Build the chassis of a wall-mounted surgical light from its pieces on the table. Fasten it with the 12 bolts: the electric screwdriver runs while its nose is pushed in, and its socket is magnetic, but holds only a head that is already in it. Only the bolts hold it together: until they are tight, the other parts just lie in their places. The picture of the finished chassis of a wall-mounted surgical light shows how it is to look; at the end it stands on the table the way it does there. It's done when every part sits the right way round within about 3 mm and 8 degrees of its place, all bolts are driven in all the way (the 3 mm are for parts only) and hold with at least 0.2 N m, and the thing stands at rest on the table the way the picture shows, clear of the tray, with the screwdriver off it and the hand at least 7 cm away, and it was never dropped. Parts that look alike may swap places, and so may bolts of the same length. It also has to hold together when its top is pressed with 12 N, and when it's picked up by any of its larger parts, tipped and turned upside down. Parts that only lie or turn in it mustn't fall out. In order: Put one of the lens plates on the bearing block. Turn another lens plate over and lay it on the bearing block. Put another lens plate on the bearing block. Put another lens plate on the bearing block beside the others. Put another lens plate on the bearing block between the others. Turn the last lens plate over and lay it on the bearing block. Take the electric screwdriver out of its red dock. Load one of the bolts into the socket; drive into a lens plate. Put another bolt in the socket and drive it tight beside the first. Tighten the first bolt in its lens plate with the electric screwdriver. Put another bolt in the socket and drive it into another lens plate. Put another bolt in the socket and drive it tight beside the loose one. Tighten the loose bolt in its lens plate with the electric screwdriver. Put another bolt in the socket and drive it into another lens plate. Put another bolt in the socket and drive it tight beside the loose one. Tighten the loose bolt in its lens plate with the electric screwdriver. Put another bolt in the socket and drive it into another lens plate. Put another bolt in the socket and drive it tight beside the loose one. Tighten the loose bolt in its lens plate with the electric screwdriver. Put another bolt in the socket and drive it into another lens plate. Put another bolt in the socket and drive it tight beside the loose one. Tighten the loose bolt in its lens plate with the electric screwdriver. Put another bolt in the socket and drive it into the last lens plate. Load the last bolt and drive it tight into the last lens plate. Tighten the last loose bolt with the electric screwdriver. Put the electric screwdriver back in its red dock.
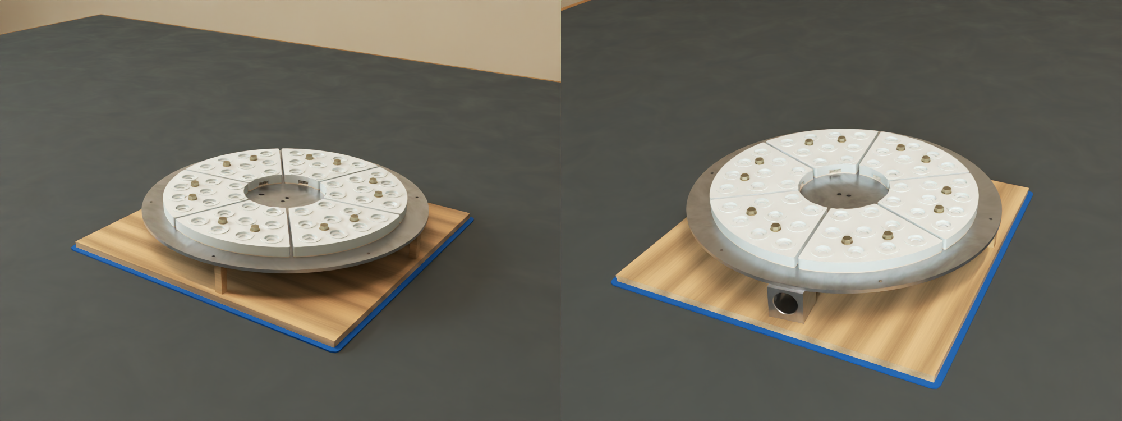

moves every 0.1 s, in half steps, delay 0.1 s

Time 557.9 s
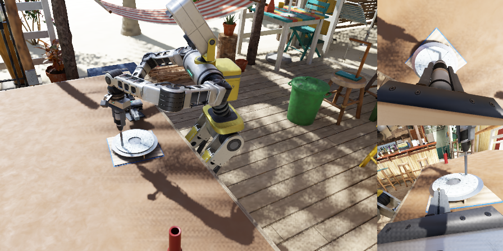C534 R442696562542512410409500458001e447660672 L432674516500600500418500557033e490617473

L502504501
L500506500
L500508500
L500508500
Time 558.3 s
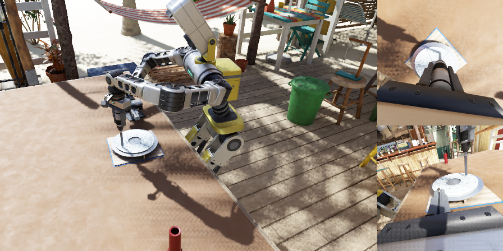C534 R442696562542512410409500458001e447660672 L432674516500600500418500557033e490617473

hold
hold
L500504500
L500502500
